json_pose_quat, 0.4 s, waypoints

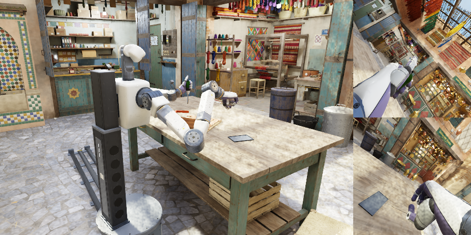R 479 -464 258, 41 -11 -91, 88 -23 42, 1, tips 17 35 106, 18 59 108, 6 43 74, -10 40 66, -21 39 60. L 699 81 325, 73 -64 24, -61 -77 -20, 0, tips 68 -94 79, 21 -44 86, 5 -35 77, -11 -31 72, -28 -43 76. Base. Camera -687 -1305 609, 63 73 -28, 76 -65 -1
{"right": {"position": [0.479, -0.464, 0.258], "rotation": [0.171, 0.774, 0.595, 0.134], "gripper": 0.001, "thumb": [0.017, 0.035, 0.106], "index": [0.018, 0.059, 0.108], "middle": [0.006, 0.043, 0.074], "ring": [-0.010, 0.040, 0.066], "little": [-0.021, 0.039, 0.060]}, "left": {"position": [0.699, 0.081, 0.325], "rotation": [0.202, 0.552, -0.276, 0.761], "gripper": 0.000, "thumb": [0.068, -0.094, 0.079], "index": [0.021, -0.044, 0.086], "middle": [0.005, -0.035, 0.077], "ring": [-0.011, -0.031, 0.072], "little": [-0.028, -0.043, 0.076]}, "base": [0.000, 0.000, 0.000]}

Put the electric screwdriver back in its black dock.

{"right": {"position": [0.479, -0.459, 0.261], "rotation": [0.173, 0.773, 0.595, 0.132], "index": [0.018, 0.059, 0.107]}, "left": {"position": [0.700, 0.086, 0.325], "rotation": [0.202, 0.553, -0.275, 0.760], "thumb": [0.064, -0.095, 0.080], "index": [0.021, -0.043, 0.082], "middle": [0.005, -0.036, 0.072], "ring": [-0.011, -0.033, 0.067], "little": [-0.028, -0.042, 0.075]}, "base": [0.012, 0.078, 0.063]}
